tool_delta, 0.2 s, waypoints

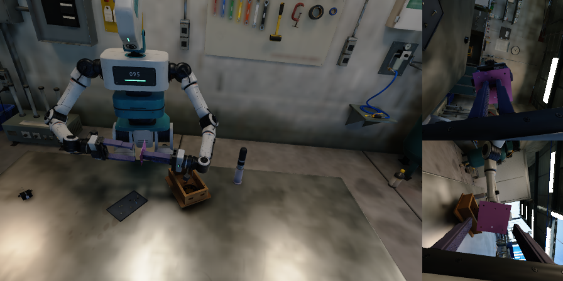R -296 663 840, 100 8 -1, 7 -94 -34, 100. L -230 669 836, -99 -10 2, 9 -93 -34, 17. Base. Camera 855, 5 56 83, 100 -9 0

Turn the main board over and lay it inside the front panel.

R500500499501499500500 L500500500500500500483 B500500500
